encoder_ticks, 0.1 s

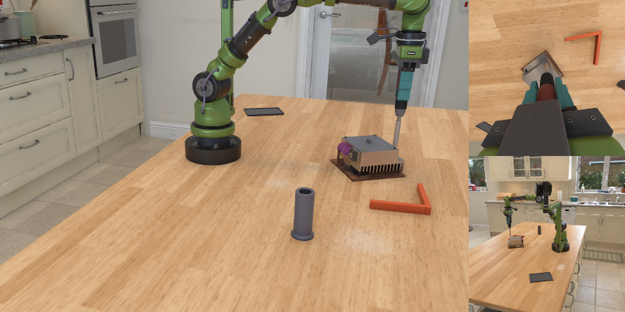R joints 8 36 18 61 -42 101 -29, 513 15 226, 0 0 -100, 10 -100 0, 35. Camera 464 -1164 485, -30 88 -36, 95 32 0
2142,2462,2254,2745,1569,3199,1715,35

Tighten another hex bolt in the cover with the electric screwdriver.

2145,2461,2256,2753,1574,3188,1720,0
